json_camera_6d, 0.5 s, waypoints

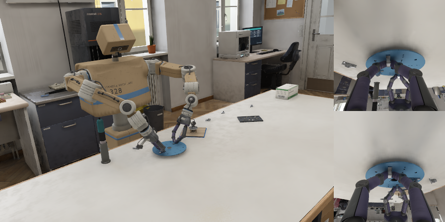R -25 198 1388, 48 67 57, -62 -21 76, 2, tips 0 -8 145, 0 10 146. L 50 161 1482, -37 93 -6, 61 20 -77, 2, tips 0 8 145, 0 -11 146. Base. Camera 643, -7 -95 -31
{"right": {"position": [-0.025, 0.198, 1.388], "rotation": [-0.624, 0.716, -0.315, -0.619, -0.205, 0.758], "gripper": 0.002, "thumb": [0.000, -0.008, 0.145], "index": [0.000, 0.010, 0.146]}, "left": {"position": [0.050, 0.161, 1.482], "rotation": [0.697, 0.322, 0.641, 0.611, 0.200, -0.766], "gripper": 0.002, "thumb": [0.000, 0.008, 0.145], "index": [0.000, -0.011, 0.146]}, "base": [0.000, 0.000, 0.000]}

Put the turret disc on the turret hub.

{"right": {"position": [-0.039, 0.094, 1.358], "rotation": [-0.680, 0.695, -0.234, -0.517, -0.227, 0.825], "gripper": 0.000, "thumb": [0.000, 0.016, 0.129], "index": [0.000, -0.029, 0.118]}, "left": {"position": [0.049, 0.060, 1.445], "rotation": [0.754, 0.343, 0.561, 0.513, 0.226, -0.828], "gripper": 0.000, "thumb": [0.000, -0.019, 0.129], "index": [0.000, 0.028, 0.119]}, "base": [0.000, 0.000, 0.000]}
